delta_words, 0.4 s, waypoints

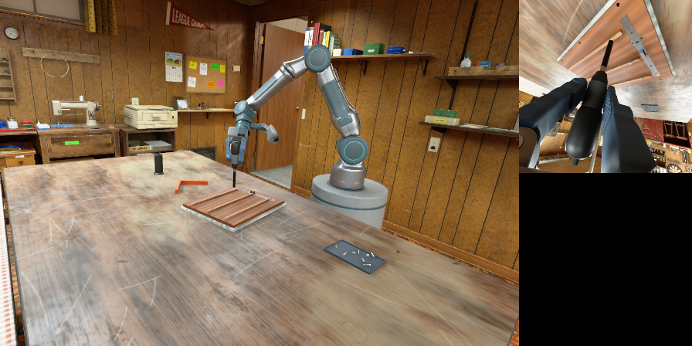R -65 294 1169, -3 73 -68, 100 1 -3, 31. Base. Camera 1213, 2 28 96, 100 -7 0

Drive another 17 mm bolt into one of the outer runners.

R down 3 tipaway 0 close 9
